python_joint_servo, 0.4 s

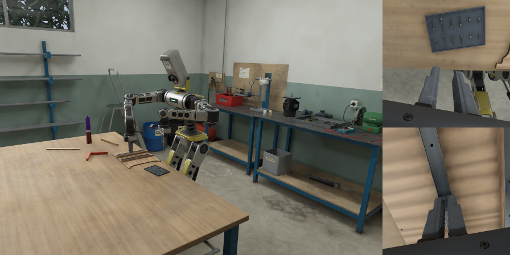R joints 87 15 -114 85 -90 65 -111, 445 -43 43, -1 0 -100, -2 100 0, 7. L joints 78 74 -80 119 -93 91 34, 369 314 173, -1 0 -100, -18 -98 0, 20. Torso joints 402. Base. Camera 1178 1722 708, -57 -79 -25, -82 58 3
right.servo_j([1.521, 0.263, -1.990, 1.482, -1.575, 1.137, -1.929])
right.gripper.move(0.007)
left.servo_j([1.364, 1.287, -1.388, 2.070, -1.625, 1.586, 0.593])
left.gripper.move(0.020)
torso.move(0.402)
base.move(0.000, 0.000, 0.000)

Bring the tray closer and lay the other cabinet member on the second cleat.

right.servo_j([1.512, 0.257, -1.993, 1.470, -1.578, 1.131, -1.933])
right.gripper.move(0.004)
left.servo_j([1.364, 1.286, -1.388, 2.069, -1.625, 1.586, 0.593])
